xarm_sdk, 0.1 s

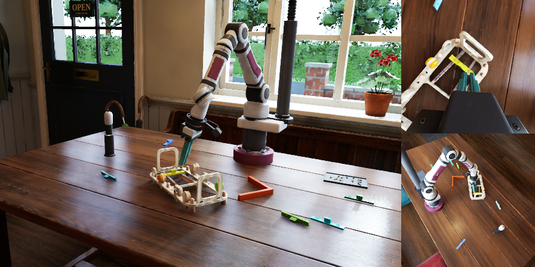R 379 -121 76, -2 -31 -95, -100 -8 5, 6. Camera 1375 488 471, -85 -46 -24, -49 87 3
arm.set_servo_cartesian([379.2, -120.8, 75.7, 177.2, -17.6, -84.7])
arm.set_gripper_position(64)

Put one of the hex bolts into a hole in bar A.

arm.set_servo_cartesian([378.2, -122.5, 59.3, 177.6, -17.5, -85.1])
arm.set_gripper_position(0)
